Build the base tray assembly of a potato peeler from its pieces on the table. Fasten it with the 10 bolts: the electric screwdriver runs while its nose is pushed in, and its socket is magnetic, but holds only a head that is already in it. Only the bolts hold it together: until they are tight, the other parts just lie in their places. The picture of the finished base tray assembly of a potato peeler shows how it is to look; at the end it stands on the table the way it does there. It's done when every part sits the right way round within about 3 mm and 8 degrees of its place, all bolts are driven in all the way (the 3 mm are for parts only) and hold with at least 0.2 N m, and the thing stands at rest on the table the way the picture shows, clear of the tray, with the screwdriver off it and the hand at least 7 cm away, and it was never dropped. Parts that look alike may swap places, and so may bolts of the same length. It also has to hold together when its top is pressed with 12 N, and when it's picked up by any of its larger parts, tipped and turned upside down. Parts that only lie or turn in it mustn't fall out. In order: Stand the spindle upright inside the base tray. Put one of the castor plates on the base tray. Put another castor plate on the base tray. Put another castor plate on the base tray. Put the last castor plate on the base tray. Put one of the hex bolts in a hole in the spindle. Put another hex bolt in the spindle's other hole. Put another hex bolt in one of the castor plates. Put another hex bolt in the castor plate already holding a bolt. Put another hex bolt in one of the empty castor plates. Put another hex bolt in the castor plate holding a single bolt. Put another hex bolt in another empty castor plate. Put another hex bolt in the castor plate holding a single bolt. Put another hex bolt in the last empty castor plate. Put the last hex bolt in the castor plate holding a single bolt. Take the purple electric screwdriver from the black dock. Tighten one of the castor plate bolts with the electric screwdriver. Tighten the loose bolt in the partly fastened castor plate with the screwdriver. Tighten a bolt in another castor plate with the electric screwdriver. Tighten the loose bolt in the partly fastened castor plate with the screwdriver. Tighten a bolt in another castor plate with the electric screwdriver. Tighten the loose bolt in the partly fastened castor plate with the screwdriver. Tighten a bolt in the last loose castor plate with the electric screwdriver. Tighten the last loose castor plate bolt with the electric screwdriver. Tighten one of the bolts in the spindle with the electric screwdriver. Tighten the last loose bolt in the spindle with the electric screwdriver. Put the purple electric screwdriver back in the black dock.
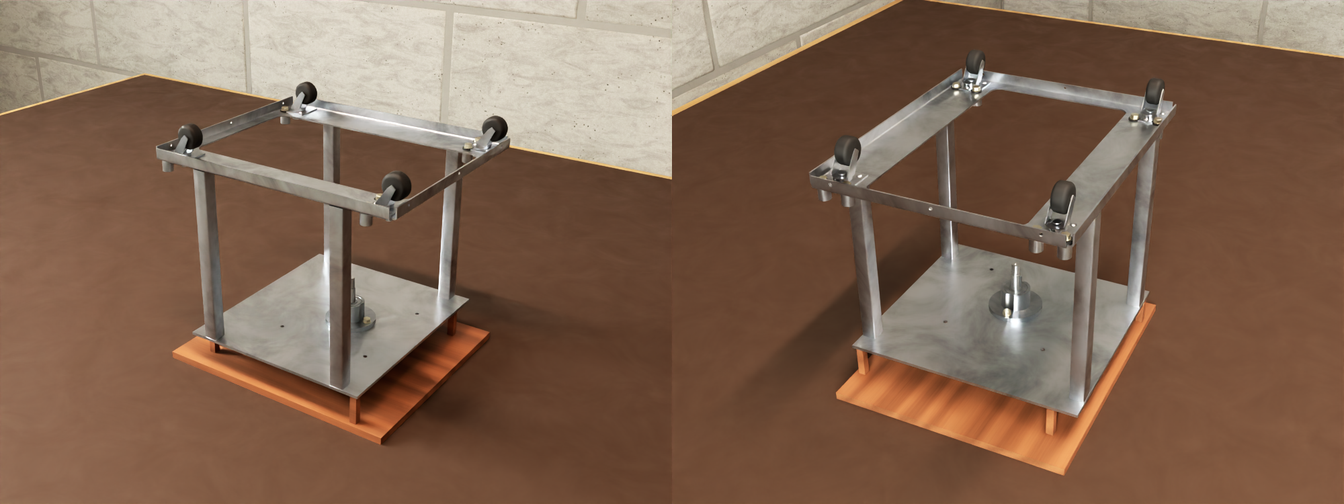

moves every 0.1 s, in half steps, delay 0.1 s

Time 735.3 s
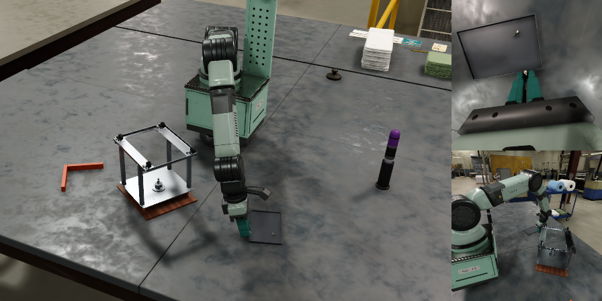C532 R525756547525597497493499400010e502639603

R498494501503500532500
R501492502502500548500
R498490501504502561500
R502490499504500568500
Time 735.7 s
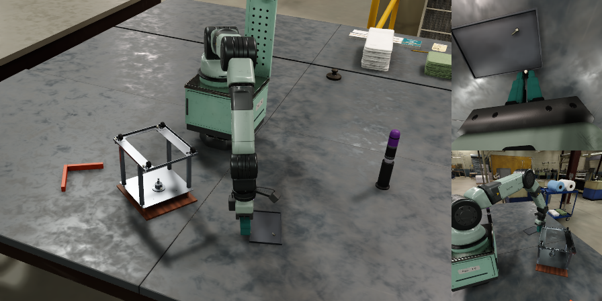C532 R525755547508600499493500400010e518638605

R500490497504500571500
R500490500505500565500
R503490500503500559500
R500494500501500543500
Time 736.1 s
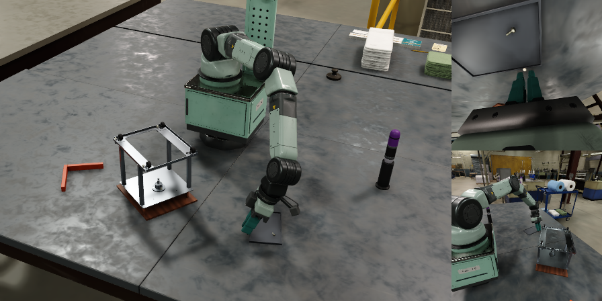C532 R525752547456590503493500400010e544651611

R503498500501500529500
R500498500502500516500
hold
hold
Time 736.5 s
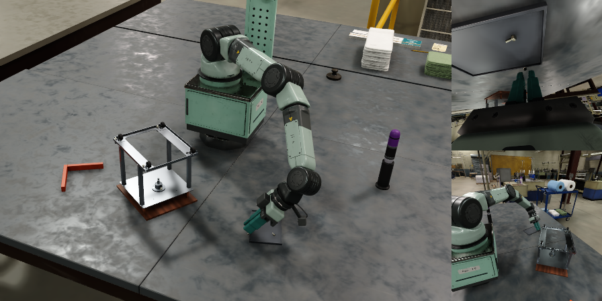C532 R526751547437578504493499400010e549663613

R498502501
hold
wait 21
R502504499
R503508500502500499500
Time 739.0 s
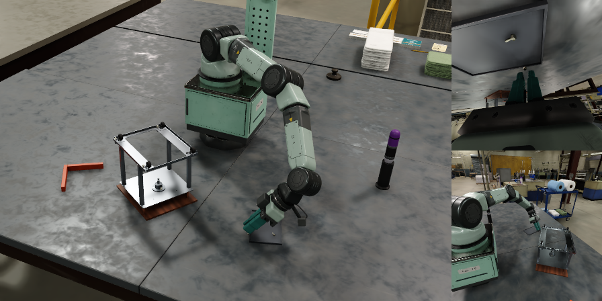C532 R525751547437577504493499400010e549663613

hold
R500504500
hold
hold
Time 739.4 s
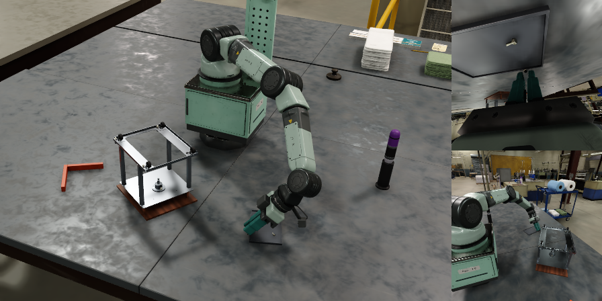C532 R526753547437578505493500400010e549665613

R500502500
hold
R500502500
R499502498500500500497
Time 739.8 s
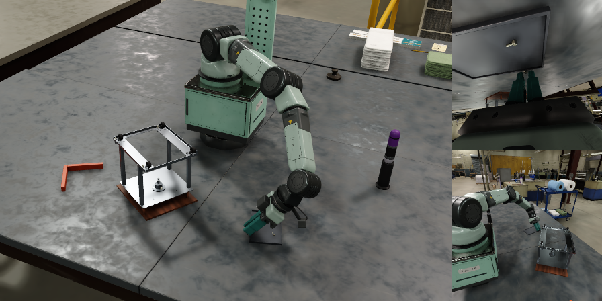C532 R526753547437578505493500400010e549665613

R499502498500500500507
R500500500
R501500502500500500497
R500500500
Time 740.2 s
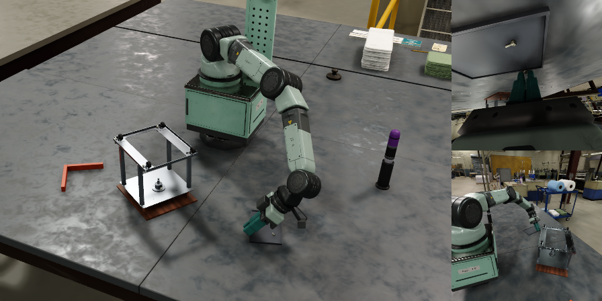C532 R526753547437578505493500400007e549665612

hold
hold
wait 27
R500496500
R501490502499500498500
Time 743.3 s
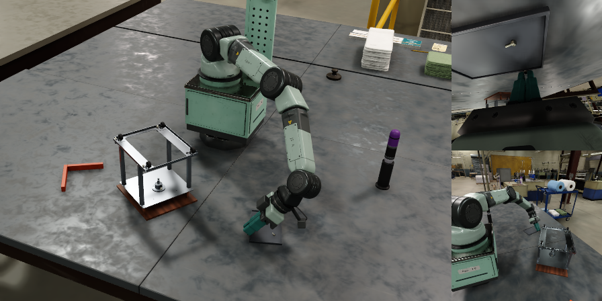C532 R526753547437578505493500400006e549665612

R496476505498504497500
R489462513497508492500
R477448524495512486500
R467436533493516480500
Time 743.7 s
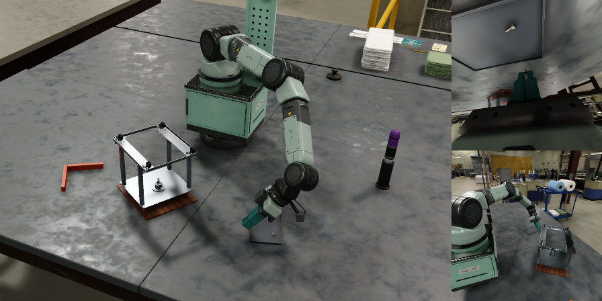C532 R524747548440580505489499401006e549658613

R459428542490522475500e469364512
R455428547490526473500
R453426548492526471500
R450424551493526470500
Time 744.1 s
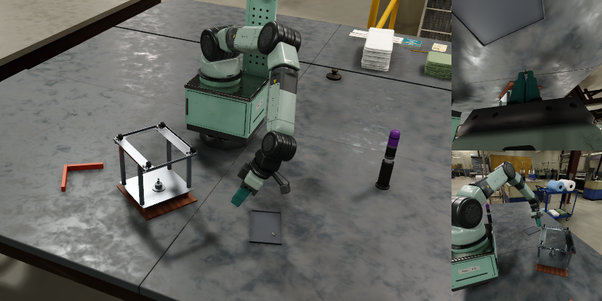C532 R515733557457590508473495404006e544632616

R451424548494528475500
R448422547495528479500
R451422548495528486500
R452424547495528493500
